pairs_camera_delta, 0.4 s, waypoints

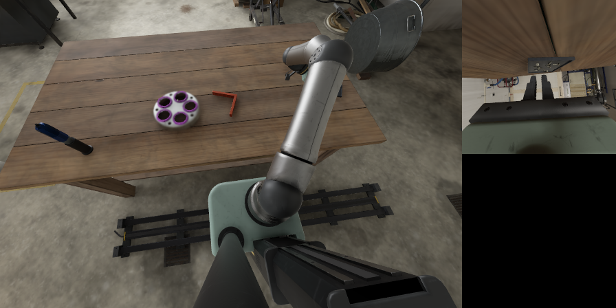R 465 -377 806, 84 32 44, 14 -91 40, 10. Base. Camera 632, 0 -40 -91

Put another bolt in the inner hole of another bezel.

position x=+11 y=+15 z=+27 rotation rx=+0.5 ry=-0.2 rz=-1.3
